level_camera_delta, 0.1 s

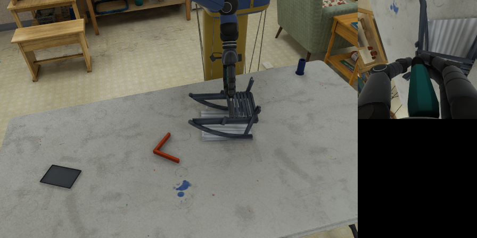R 167 810 1080, -1 84 -54, 4 54 84, 17, tips 0 -23 176, 15 16 178, -15 19 177. Base. Camera 1038, -5 66 75, 100 7 0

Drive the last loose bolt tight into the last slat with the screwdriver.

R507492506506500500485t500520491i500485494m500483493 B500500500
